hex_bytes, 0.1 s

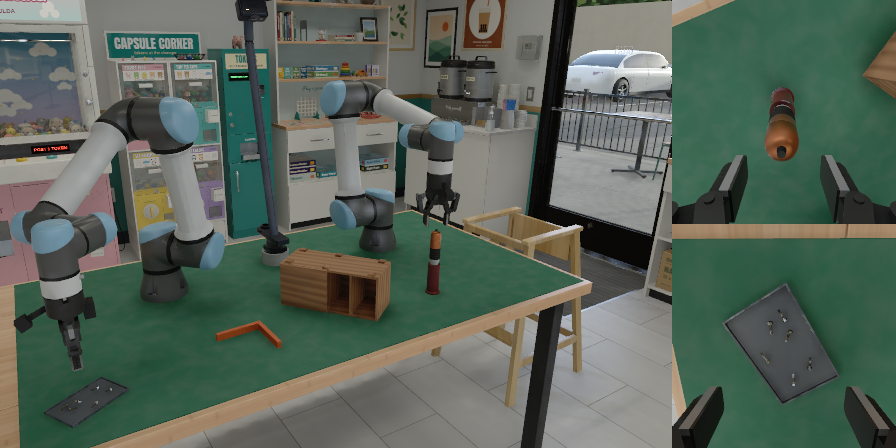R -563 632 991, 1 100 0, -51 1 86, 85. L 314 509 1564, 0 100 0, -98 0 -19, 55. Camera 758, 0 32 95, 100 0 0

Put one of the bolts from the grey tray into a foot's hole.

81980D83684076984B0007FF7FF8008008008005AA
